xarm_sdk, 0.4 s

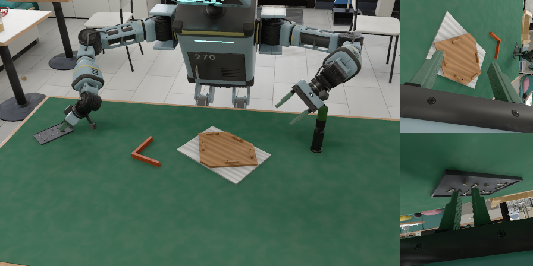R 501 -615 793, -1 -74 -67, 100 -1 0, 17. L 575 317 984, 33 -72 -61, -26 -69 67, 69. Base. Camera 1770 258 1752, -79 -17 -59, -18 98 -4
right.set_servo_cartesian([500.7, -615.3, 792.6, 179.8, 47.7, 89.3])
right.set_gripper_position(128)
left.set_servo_cartesian([574.5, 317.3, 984.2, 132.4, -24.4, 4.1])
left.set_gripper_position(533)
base.move(0.0, 0.0, 0.0)

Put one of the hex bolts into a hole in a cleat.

right.set_servo_cartesian([502.5, -615.5, 781.6, 180.4, 48.0, 89.2])
base.move(0.0, 0.2, 0.0)
